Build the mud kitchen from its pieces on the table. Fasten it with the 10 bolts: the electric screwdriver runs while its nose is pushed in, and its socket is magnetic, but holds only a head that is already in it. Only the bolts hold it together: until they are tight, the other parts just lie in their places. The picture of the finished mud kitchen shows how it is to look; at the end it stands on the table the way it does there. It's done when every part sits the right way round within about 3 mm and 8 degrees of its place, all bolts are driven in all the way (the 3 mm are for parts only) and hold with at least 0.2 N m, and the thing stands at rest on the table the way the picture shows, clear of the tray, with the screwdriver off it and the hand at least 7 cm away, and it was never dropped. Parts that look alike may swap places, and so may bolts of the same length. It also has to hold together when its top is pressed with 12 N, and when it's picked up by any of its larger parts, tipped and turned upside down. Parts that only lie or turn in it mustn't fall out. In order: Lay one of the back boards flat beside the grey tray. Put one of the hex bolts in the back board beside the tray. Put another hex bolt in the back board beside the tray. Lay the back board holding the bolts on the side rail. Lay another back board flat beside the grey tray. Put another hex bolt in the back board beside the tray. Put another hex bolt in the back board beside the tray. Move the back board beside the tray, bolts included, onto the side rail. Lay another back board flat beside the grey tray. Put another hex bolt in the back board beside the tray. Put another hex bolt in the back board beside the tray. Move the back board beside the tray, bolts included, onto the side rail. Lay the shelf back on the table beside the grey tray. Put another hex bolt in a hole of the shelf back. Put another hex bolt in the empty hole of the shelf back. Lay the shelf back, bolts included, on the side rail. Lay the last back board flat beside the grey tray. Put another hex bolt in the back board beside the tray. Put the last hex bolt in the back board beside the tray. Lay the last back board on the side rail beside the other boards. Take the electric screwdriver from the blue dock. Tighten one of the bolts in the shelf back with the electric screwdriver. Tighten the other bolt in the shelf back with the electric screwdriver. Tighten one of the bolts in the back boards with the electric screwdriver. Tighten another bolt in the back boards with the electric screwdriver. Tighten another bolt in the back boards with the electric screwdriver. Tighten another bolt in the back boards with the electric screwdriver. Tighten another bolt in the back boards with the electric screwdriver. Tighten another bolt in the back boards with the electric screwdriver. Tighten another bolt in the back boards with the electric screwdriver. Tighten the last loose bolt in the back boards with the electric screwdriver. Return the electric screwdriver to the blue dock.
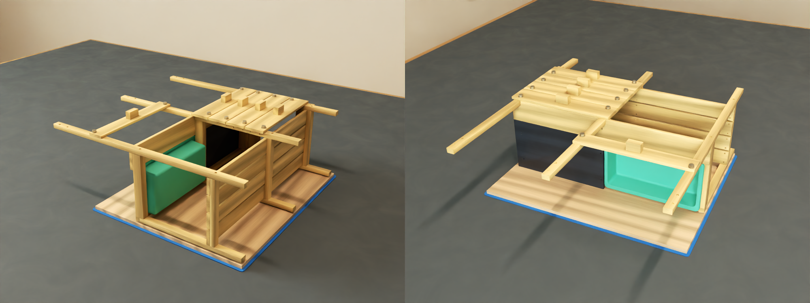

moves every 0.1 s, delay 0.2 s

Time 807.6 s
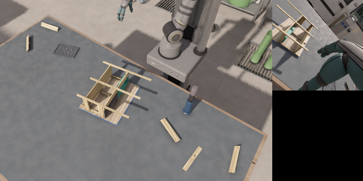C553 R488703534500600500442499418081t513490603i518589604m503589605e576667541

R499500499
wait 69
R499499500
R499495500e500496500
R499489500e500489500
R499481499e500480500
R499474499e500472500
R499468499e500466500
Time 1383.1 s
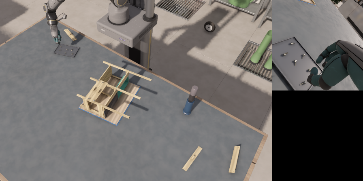C553 R376768547515599500504499400005t515527591i515552592m505537562e420672549

R501505489499479501500
R501505488499479501500
R501505489499479501500
R502505488500479501500
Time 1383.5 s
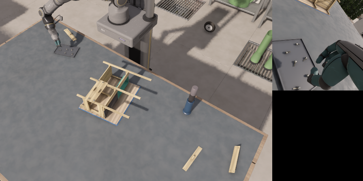C553 R376770542512599503531499405005t515527591i515552592m505537562e419677547

R502505488500479502500
R502506488499479501500
R501505488499479501500
R502505489499480501500
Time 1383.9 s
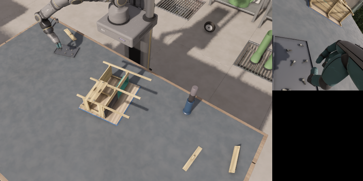C553 R377772538510599506556499417005t515527591i515552592m505537562e419681545

R503506490500481501500
R504508493500485501500
R505510498500490501500
R506510501
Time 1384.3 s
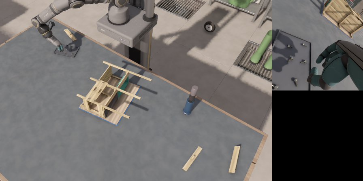C553 R377774534507600507575499434005t515527591i515552592m505537562e418685543

R506509503
R504506502
R502503501
hold
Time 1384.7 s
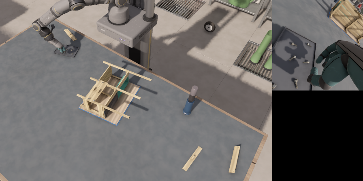C553 R379778533505600507581500441005t515527591i515552592m505537562e419687541

hold
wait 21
R502501501
R505503502
R507505503
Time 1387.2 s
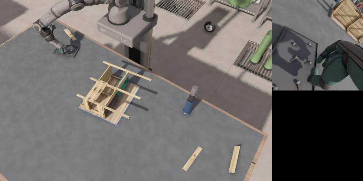C553 R380779534505600507581500441005t515527591i515552592m505537562e419687541

R507506504
R505506504
R503506502
R501505501
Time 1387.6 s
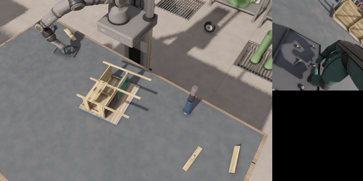C553 R382781535505600507581500441005t515527591i515552592m505537562e419687541

R500503500
R499502500
R500502500
hold
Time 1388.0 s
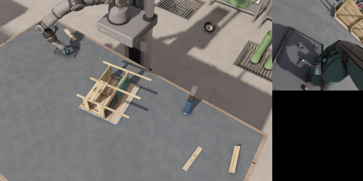C553 R383782535505600507581500441005t515527591i515552592m505537562e419688541

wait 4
Ri500499500
Rt500501500
R500501500
hold
R499501500
hold
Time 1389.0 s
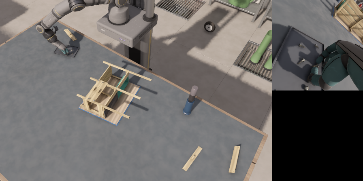C553 R383783535505600507581500441004t515527591i515552592m505537562e419688541

Rt499500500
hold
Rt499499500i499501500
Ri500499500
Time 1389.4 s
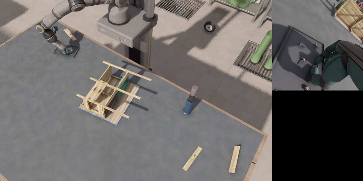C553 R383783535505600507581500441004t515528590i515551591m505537562e419688541

Rt501502499i501497499
Rt501505498i501495498m500500497
Rt501506498i501495498
Ri501496498
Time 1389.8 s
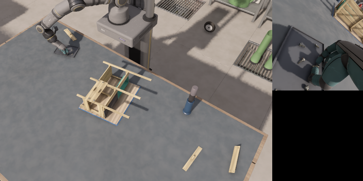C553 R383783535505600507581500441002t515528590i515550591m505537562e419688541

Rt500503499i500497499m500500497
Rt500502500
Rt500502500i500498500m500500497
Rt500503499i500497499m500500497
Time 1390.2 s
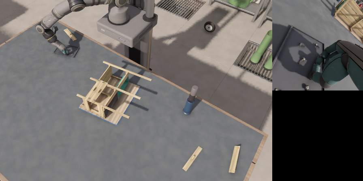C553 R382783535505600507581500441000t515533588i516546589m506537558e419689541

hold
Rt500504499i500496499m500500498
Rm500501498
Ri501496499
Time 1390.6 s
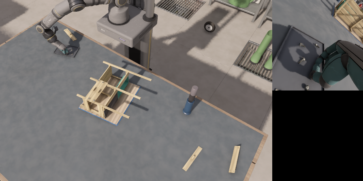C553 R382783535505600507581500441000t515534589i516545590m506537555e419689541

Ri501495498
Rt501505498
hold
R500499500t500504498i500496498
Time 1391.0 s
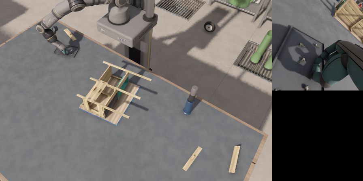C553 R382783535505600507581500441000t515534589i516545591m506538553e419688541

R500496500
R500492500t500503499i500497499
R500490500
R500491500t500502499m500500501
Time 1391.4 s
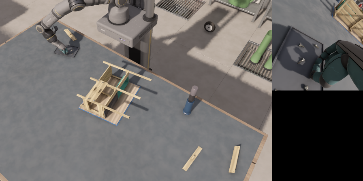C553 R382782535505600507581500441000t515534590i516545591m506538553e419688541

hold
hold
Rm500500501
Ri500498499
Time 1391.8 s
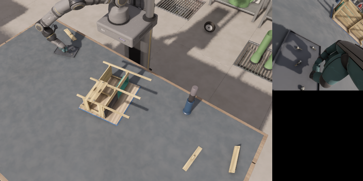C553 R382780535505600507581500441000t515534590i516545591m506538553e420686541

Rm500500501
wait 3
Rm500500501
hold
R500499501500501500500
R499497505500504500500
R499495510500509500500
R498494515500515500500
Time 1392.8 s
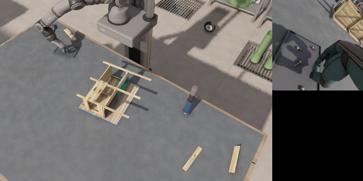C553 R382779536505600507580500440000t515534590i516545591m506537555e420686541

R498493518500519500500
R498494519500521500500
R499495520500521500500
R500498521500521500500i500498498
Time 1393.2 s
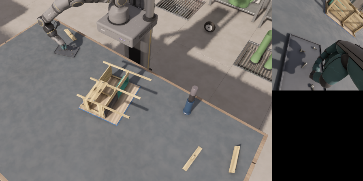C553 R382777541507600506567500426000t515534590i516545591m506537555e419683543

R501499521500521500500
R501500521500521500500
R501500521500521500500
R501501520500522500500
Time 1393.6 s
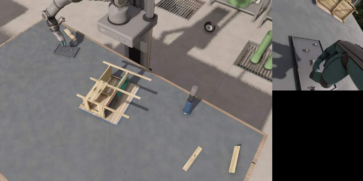C553 R382777549508600504545500411000t515534590i516545591m506537555e418679547

R502502520500522500500
R501503520500522500500
R502504520500521500500t500501500
R503505520500521500500
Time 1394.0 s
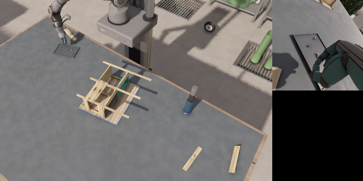C553 R382777557509600502519500402000t515534590i516545591m506538555e418676551

R504505519500520500500
R503506518500520500500t500502499
R503507515500516500500
R502509510500511500500
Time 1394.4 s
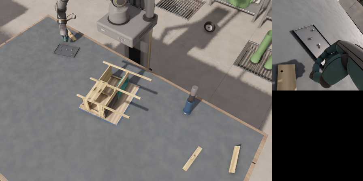C553 R383779564509600499492500400000t515534590i516545591m506538555e417674555

R501509505500505500500
R500508502500502500500
R500506500
hold
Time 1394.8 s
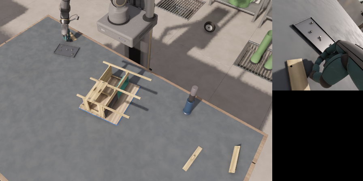C553 R383782568509600498479500402000t515534590i516545591m506538555e415675558

R500502500
hold
hold
hold
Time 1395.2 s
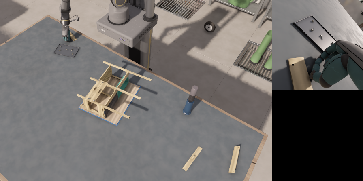C553 R383784568509600498479500402000t515534590i516545591m506538555e415676558

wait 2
Rt500501499i500498499
Rt500501500i500499500
Rt500499500i500501500
Rt500498500i500502500
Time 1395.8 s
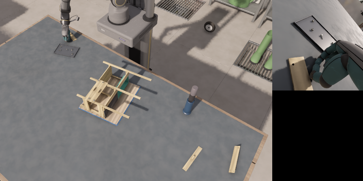C553 R383784568509600498479500402000t515534590i516545591m506538555e415676558

Rt500497500i500503500
Rt500497500i499503500m500500501
Ri499503500m500499504
Rt500498501i500502501m500500505
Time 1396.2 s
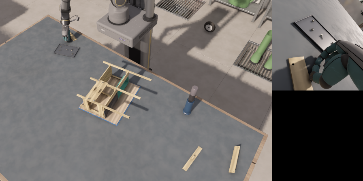C553 R383784568509600498479500402000t515532590i516547591m506538555e415676558

Ri500501501m500500502
R498499500m500500502
R497499500m500499502
hold
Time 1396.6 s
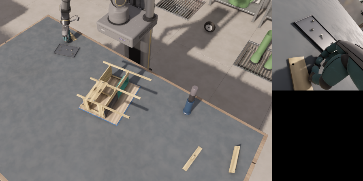C553 R383784568509600498479500402001t515530590i515549592m506537559e415676558

R499501500m500500502
R500502500
R500503499
hold
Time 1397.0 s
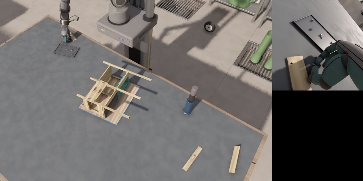C553 R383784568509600498479500402001t515529591i515550592m506536562e415677558

hold
Ri499501500
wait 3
Rt500502499i500498499m500500499
Rt501505498i501495498m500500497
Rt501506498
Ri501496499m500500497
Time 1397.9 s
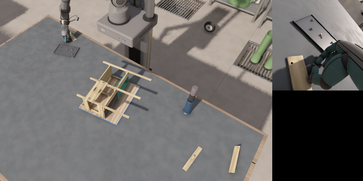C553 R383784568509600498479499402001t515530590i515549591m506537562e415677558

Rt500503499i500497499m500500497
hold
Rt500503499i500497499m500500497
Rt500501500i500498500
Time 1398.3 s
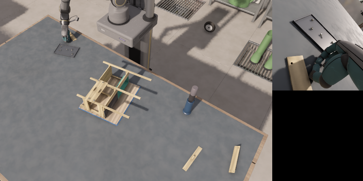C553 R383784568509600498479499402000t515534588i516546589m506537558e414677558

Ri500499501m500500498
hold
Ri500499500
Ri500498500m500500501
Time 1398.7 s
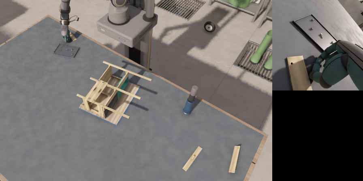C553 R383784568509600498479499402000t515534589i516545590m506537555e414677558

hold
hold
Rt500502500
R500500501
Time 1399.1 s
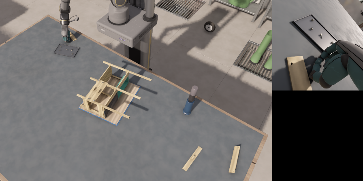C553 R383784568509600498479499402000t515534589i516545590m506537556e414677558

R500499501
R500497501m500500499
R500494500i500497499
R501492500500498502500
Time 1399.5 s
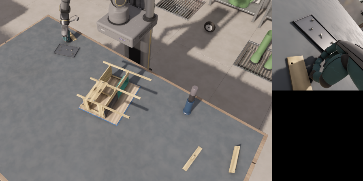C553 R383784568509600498479500402000t515534589i516545591m506537556e415677558

R503492500499495506500
R506492501498491509500t500502499
R507492502497488512500
R507492502497486514500
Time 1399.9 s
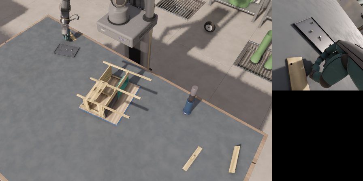C553 R383781568504600497483498402000t515534590i516545591m506537555e415675558

R506492502497486515500
R507492502497486515500
R507492503497486515500
R507492503497485515500
